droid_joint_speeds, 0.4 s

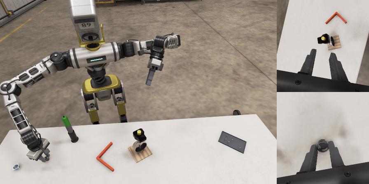R joints 69 67 -103 85 -96 58 -37, 409 -420 27, 0 0 -100, 85 -53 1, 26. L joints 117 72 -89 116 -69 73 -62, 427 220 429, 40 -46 -79, -83 19 -53, 31. Torso joints 449. Base. Camera 1045 -23 944, -72 22 -65, 31 95 -3

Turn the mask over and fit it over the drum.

[0.27, 0.17, 0.01, 0.22, 0.26, 0.21, 0.01, 1.00, -0.14, -0.24, -0.08, -0.09, 0.47, -0.49, -0.07, 0.67, -0.011, 0.000, 0.000, 0.000]
